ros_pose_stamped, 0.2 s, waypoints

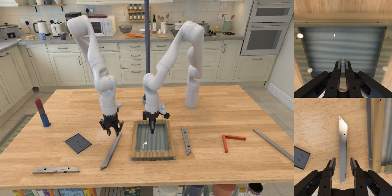R 464 -213 102, 0 0 -100, 20 98 0, 39. L 432 11 90, 0 0 -100, 100 -1 0, 7. Camera 1246 -21 798, -86 1 -52, 2 100 -2
right_pose: {position: {x: 0.4636, y: -0.2126, z: 0.1024}, orientation: {x: -0.103, y: -0.995, z: 0.001, w: 0.000}}
right_gripper: {position: 0.0385}
left_pose: {position: {x: 0.4323, y: 0.0113, z: 0.0896}, orientation: {x: 0.712, y: 0.702, z: 0.001, w: 0.002}}
left_gripper: {position: 0.0074}

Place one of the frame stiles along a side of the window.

right_pose: {position: {x: 0.4640, y: -0.2117, z: 0.1026}, orientation: {x: -0.103, y: -0.995, z: 0.001, w: 0.000}}
right_gripper: {position: 0.0380}
left_pose: {position: {x: 0.4323, y: 0.0113, z: 0.0756}, orientation: {x: 0.712, y: 0.702, z: 0.000, w: 0.004}}
left_gripper: {position: 0.0000}
